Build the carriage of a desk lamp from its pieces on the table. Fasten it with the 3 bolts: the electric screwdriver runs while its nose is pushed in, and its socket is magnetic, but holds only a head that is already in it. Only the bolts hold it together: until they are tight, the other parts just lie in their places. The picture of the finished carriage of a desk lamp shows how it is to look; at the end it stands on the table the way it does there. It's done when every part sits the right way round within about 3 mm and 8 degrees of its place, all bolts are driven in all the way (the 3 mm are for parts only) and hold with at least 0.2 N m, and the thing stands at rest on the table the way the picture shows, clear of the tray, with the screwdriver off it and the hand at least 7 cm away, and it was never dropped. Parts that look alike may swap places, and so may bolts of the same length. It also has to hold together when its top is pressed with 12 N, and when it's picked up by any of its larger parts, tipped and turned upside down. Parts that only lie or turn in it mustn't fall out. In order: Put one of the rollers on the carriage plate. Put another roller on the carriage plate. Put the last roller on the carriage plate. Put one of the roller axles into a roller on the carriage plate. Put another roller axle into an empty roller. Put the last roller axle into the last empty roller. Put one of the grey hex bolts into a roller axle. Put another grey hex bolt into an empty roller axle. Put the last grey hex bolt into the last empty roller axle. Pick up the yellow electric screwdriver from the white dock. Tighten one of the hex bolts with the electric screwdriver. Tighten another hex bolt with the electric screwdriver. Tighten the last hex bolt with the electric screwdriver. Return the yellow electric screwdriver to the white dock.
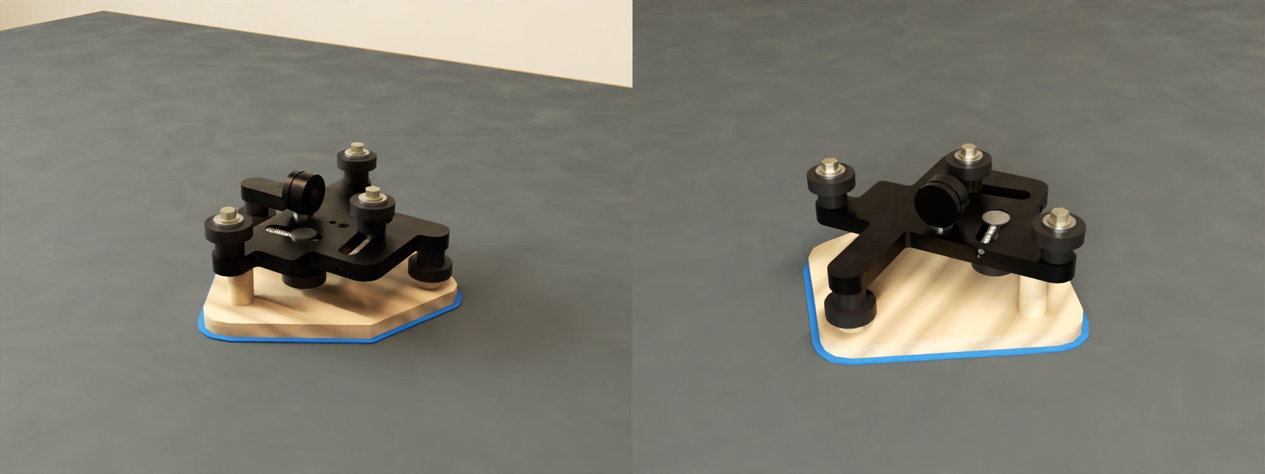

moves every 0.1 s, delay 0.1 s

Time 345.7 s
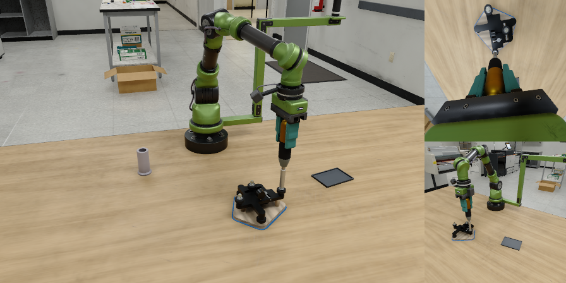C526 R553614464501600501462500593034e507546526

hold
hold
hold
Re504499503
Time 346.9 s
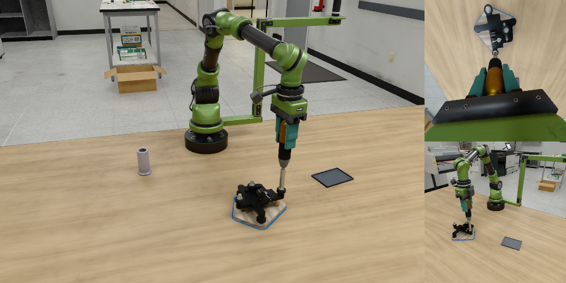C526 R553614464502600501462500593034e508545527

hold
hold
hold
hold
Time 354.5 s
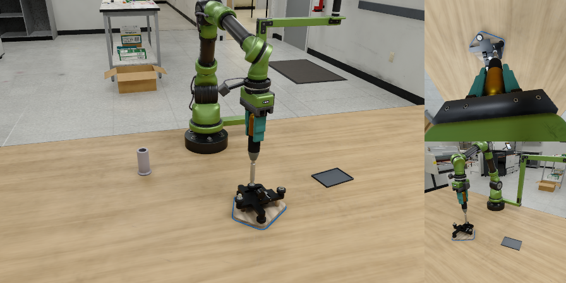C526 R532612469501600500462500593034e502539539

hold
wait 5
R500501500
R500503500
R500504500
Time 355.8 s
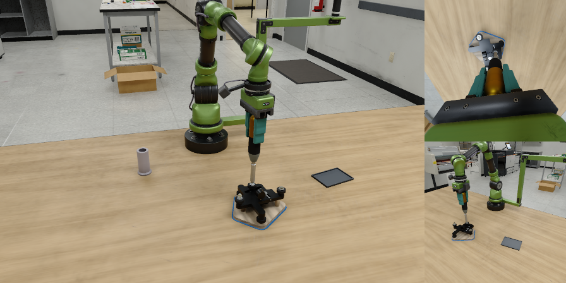C526 R533613469501600501462500593034e502539539

R499504499
hold
hold
hold
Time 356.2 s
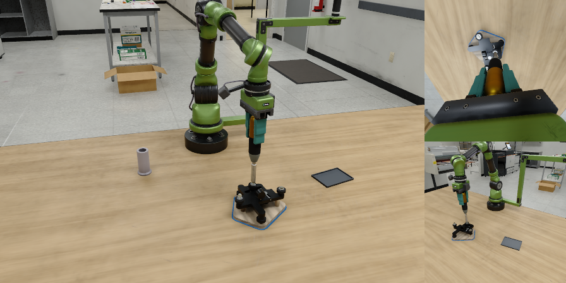C526 R533613469502600501462500593034e502539539

R499504500
R500503500
hold
hold
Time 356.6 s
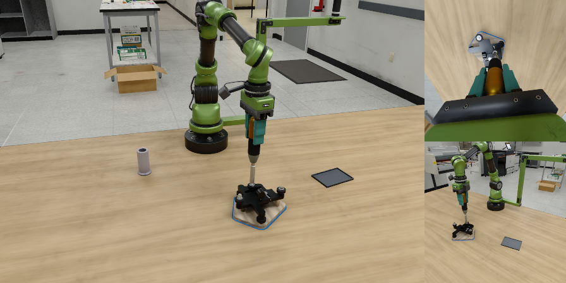C526 R532614469500600500462500593034e502539539

hold
hold
hold
hold
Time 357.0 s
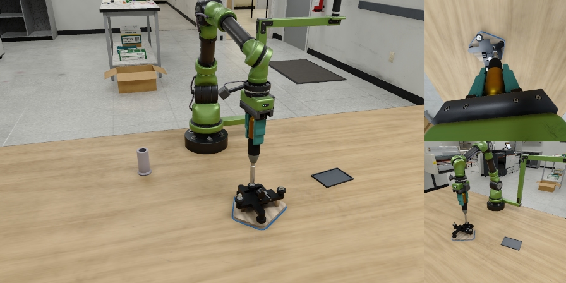C526 R532614469500600500462500593034e502539539

R500503500
R500504500
hold
R500504500
hold
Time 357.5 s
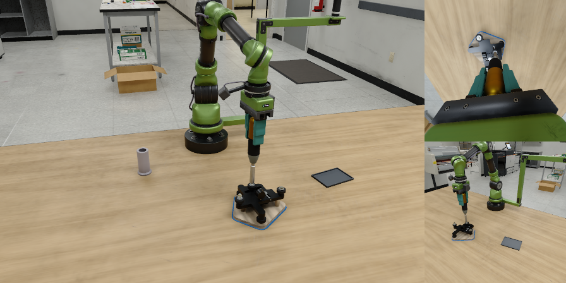C526 R532614469500600500462500593034e502539539

R500504500
hold
hold
hold
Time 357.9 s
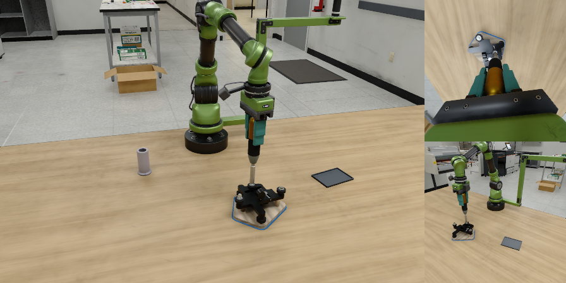C526 R532614469500600500462500593034e502539539

hold
hold
hold
hold
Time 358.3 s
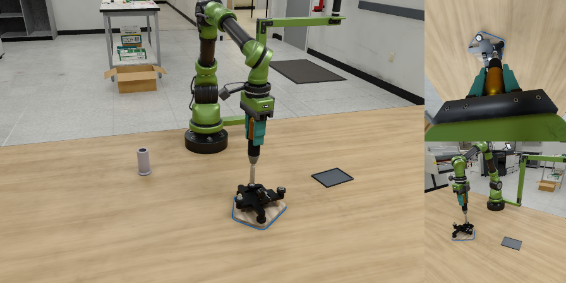C526 R532614469500600500462500593034e502539539

R500504500
hold
hold
R500504500
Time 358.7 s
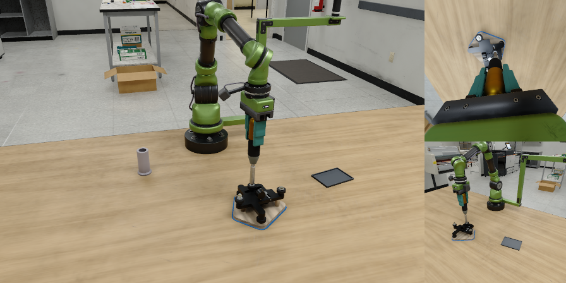C526 R532615469500600500462500593034e502539539

hold
hold
hold
R500504500
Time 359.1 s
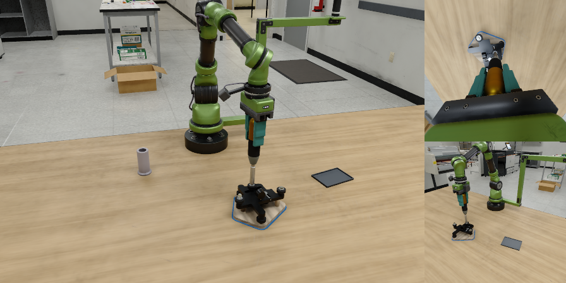C526 R532615469500600500462500593034e502539539

hold
hold
R500504500
hold
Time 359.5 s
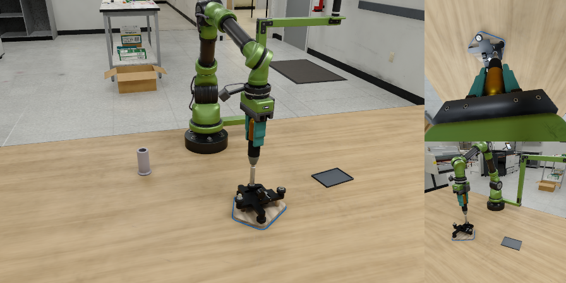C526 R532615469500600500462500593034e502539538

hold
hold
hold
hold
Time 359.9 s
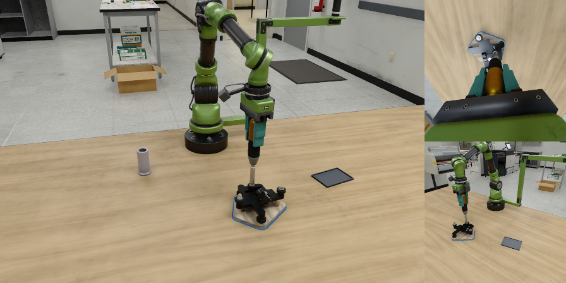C526 R532615469500600500462500593034e502539538

hold
hold
R500504500
hold
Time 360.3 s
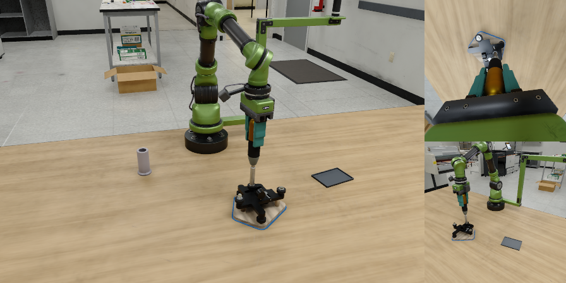C526 R532615469500600500462500593034e502539538

hold
hold
hold
hold
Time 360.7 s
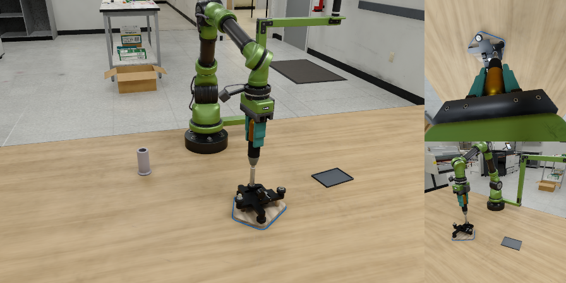C526 R532616469500600501462500593034e502539538

hold
hold
hold
R500504500
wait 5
R500503500
R500499500
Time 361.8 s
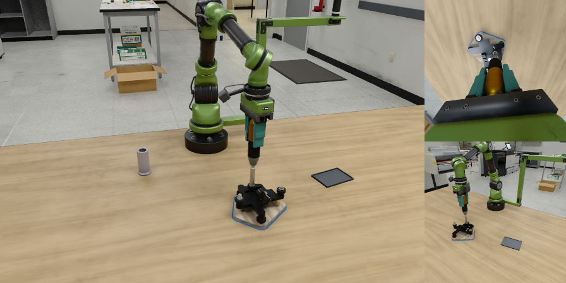C526 R532616469500600500462500593034e502539538

R499494500
R499487499
R498478496
R491481484
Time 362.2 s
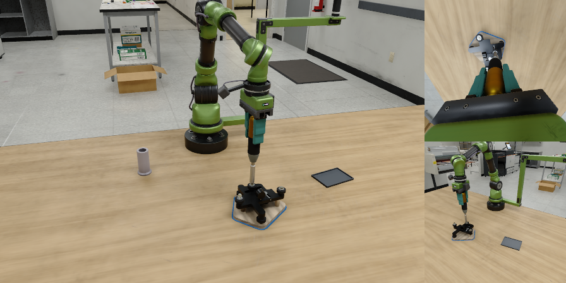C526 R532612469501600500462500593034e502539539

R485490472
R484496470
R487498474
R491498481
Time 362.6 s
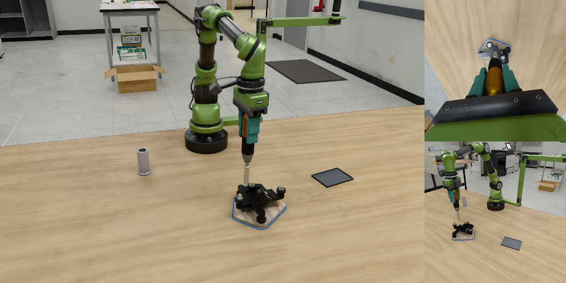C526 R526608458501600501462500593034e501542532

R494499488
R497499495
hold
hold
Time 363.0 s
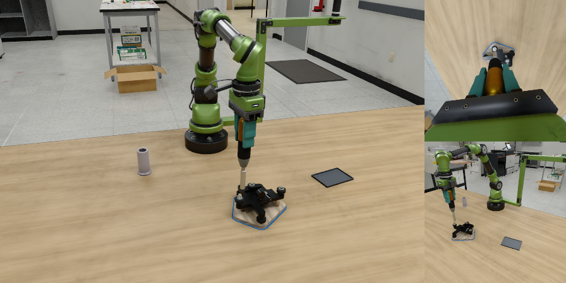C526 R524608453501600500462500593034e501544528

R501499500
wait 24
R499500500
R498502499
R497504499
R497505499
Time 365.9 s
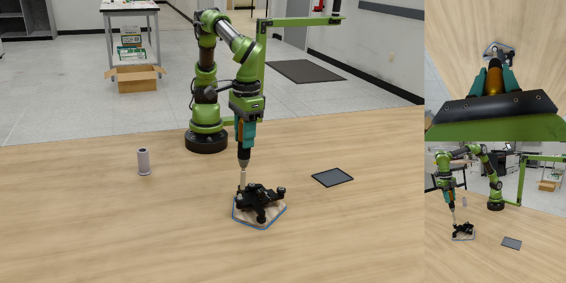C526 R524608453501600500462500593034e501544528

R497504499
R496504499
R496504499
R498503500
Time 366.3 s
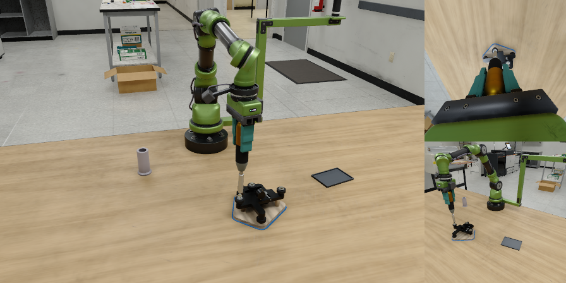C526 R523610453501600500462500593034e500545527

hold
hold
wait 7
R500499499
R500499499501500499500
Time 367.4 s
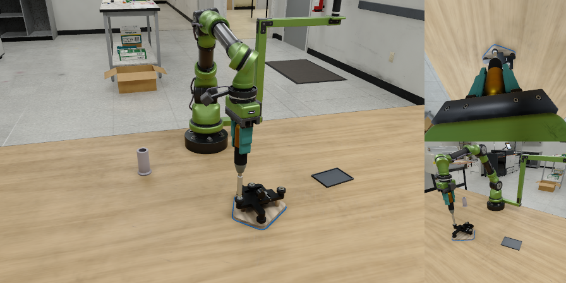C526 R522612453501600500462500593034e500545527

hold
hold
R500500500
hold
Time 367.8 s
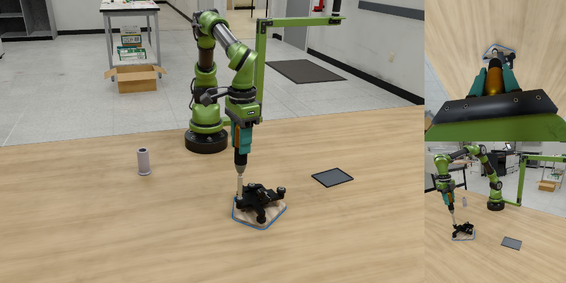C526 R522612452502600501462500593034e500545526

R500499500
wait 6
R500501500
R500503500
R500505500
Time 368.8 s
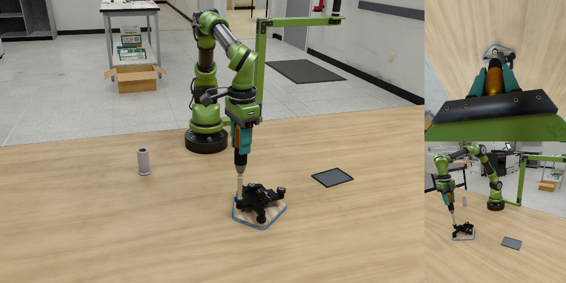C526 R522612452502600501462500593034e500545526

R499506500
hold
R499504500
R500505501
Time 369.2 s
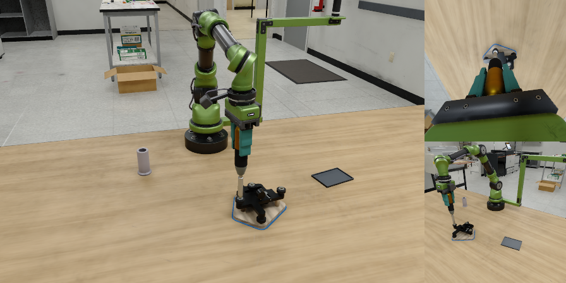C526 R522613452502600500462501593034e500545526

hold
R500503500
R500503500
R500504500
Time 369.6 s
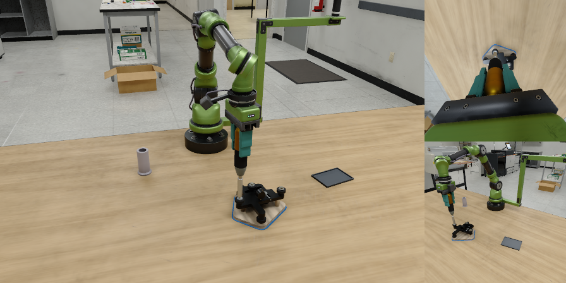C526 R522614452502600501462500593034e500545526

hold
R500504500
hold
hold
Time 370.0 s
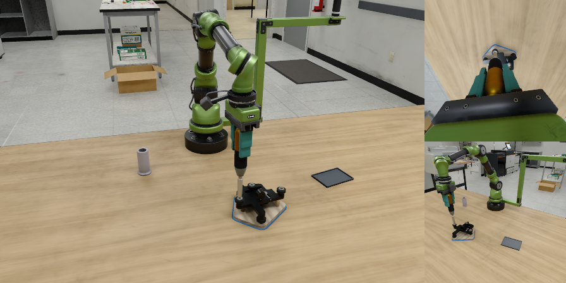C526 R522614452502600501462500593034e500545526

hold
Re504500501
hold
hold
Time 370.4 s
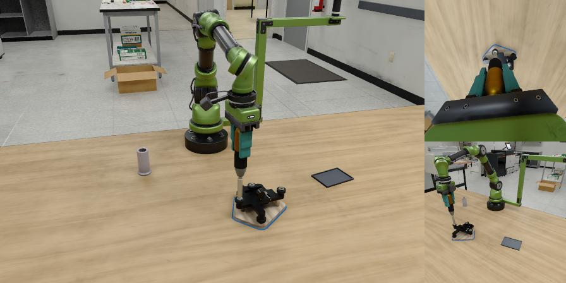C526 R522614452502600501462500593034e500545526

R500504500
hold
R500504500
hold
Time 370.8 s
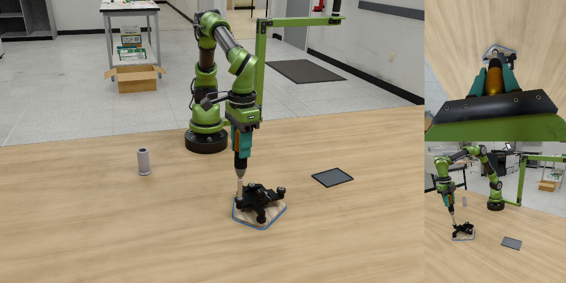C526 R522614452502600501462500593034e501545526

R500504500
R500505500
hold
hold
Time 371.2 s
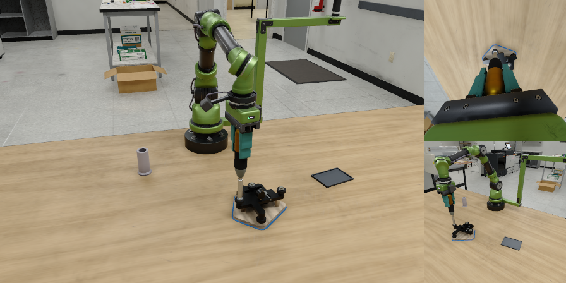C526 R522615452501600501462500593034e501545526

hold
R500504500
hold
R500505500
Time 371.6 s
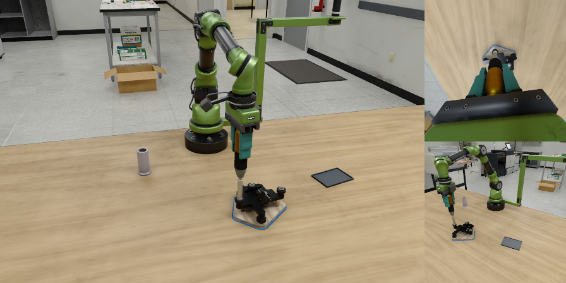C526 R522615452501600501462500593034e501545526

hold
hold
hold
hold
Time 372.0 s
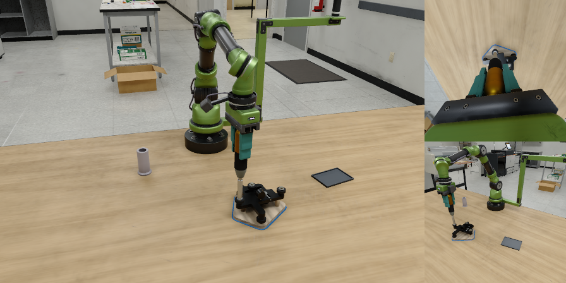C526 R522615452501600501462500593034e501545526

hold
hold
hold
hold
